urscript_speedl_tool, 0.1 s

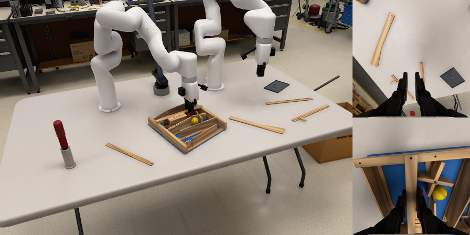R 40 758 1302, -1 100 0, 52 0 -86, 19. L 405 604 1373, 0 100 0, 1 0 100, 15. Camera 833, -2 53 85, 100 4 0

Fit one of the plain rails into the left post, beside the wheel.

speedl(in_tool([-0.001, -0.007, 0.000, 0.00, 0.00, 0.00]), a=5) # right
rq_move(230) # right
speedl(in_tool([0.000, 0.000, 0.000, 0.00, 0.00, 0.00]), a=5) # left
rq_move(213) # left
